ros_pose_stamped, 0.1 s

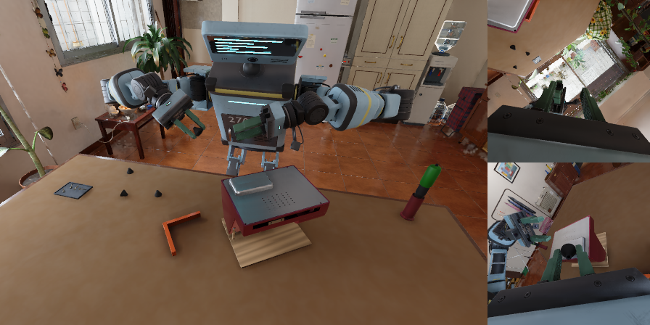R 514 -94 347, 34 83 -44, 65 -54 -53, 28. L 529 34 363, 35 -89 -30, 64 0 77, 46. Base. Camera 1099 147 649, -82 -14 -55, -19 98 3
right_pose: {position: {x: 0.5144, y: -0.0941, z: 0.3475}, orientation: {x: -0.815, y: -0.232, z: -0.326, w: 0.419}}
right_gripper: {position: 0.0278}
left_pose: {position: {x: 0.5289, y: 0.0344, z: 0.3631}, orientation: {x: 0.704, y: 0.391, z: -0.077, w: 0.588}}
left_gripper: {position: 0.0462}
base: {forward: 0.0000, left: 0.0000, turn_left: 0.000}

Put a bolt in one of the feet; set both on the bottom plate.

right_pose: {position: {x: 0.5273, y: -0.0558, z: 0.3510}, orientation: {x: -0.792, y: -0.221, z: -0.351, w: 0.448}}
right_gripper: {position: 0.0004}
left_pose: {position: {x: 0.5291, y: 0.0342, z: 0.3633}, orientation: {x: 0.704, y: 0.391, z: -0.078, w: 0.588}}
